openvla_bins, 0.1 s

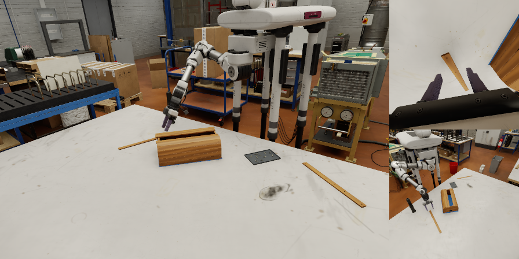R -176 -11 1462, -38 91 16, 36 31 -88, 58. Base. Camera 661, -5 -90 -42

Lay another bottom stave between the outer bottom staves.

127 132 132 130 121 128 134 128 128 128
